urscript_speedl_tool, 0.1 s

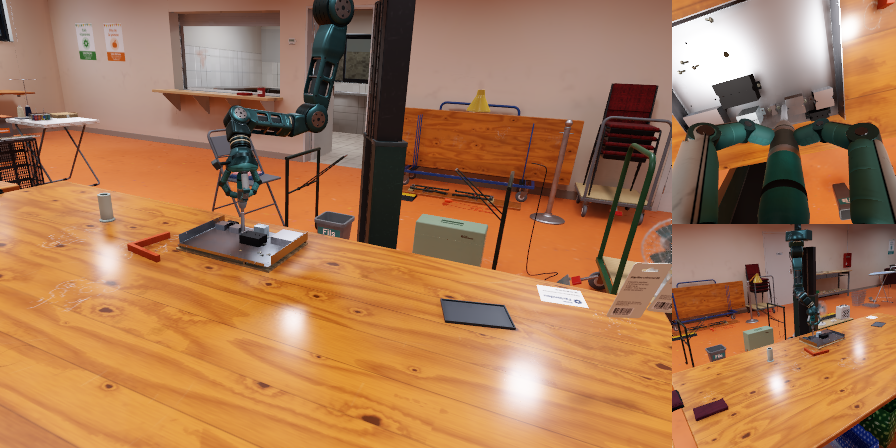R -268 371 1225, -1 100 0, -37 0 93, 24, tips 0 -21 135, 18 10 134, -17 10 134. Base. Camera 494, 2 34 94, 100 -5 0

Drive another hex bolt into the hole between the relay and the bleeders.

speedl(in_tool([0.000, 0.000, 0.000, 0.00, 0.00, 0.00]), a=5)
rq_move(240)
set_thumb([0.000, 0.000, 0.000])
set_index([0.000, 0.000, 0.000])
set_middle([0.000, 0.000, 0.000])
set_base([0.000, 0.000, 0.00])
